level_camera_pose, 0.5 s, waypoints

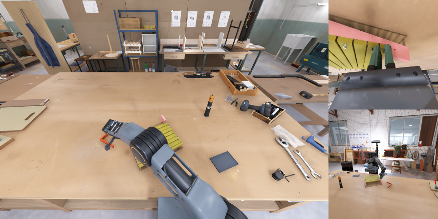R -248 661 477, 19 94 29, -86 2 51, 11. Base. Camera 1507, 0 65 76, 100 0 0
R438665369519594529414502551011 B500500500

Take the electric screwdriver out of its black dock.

R438664369
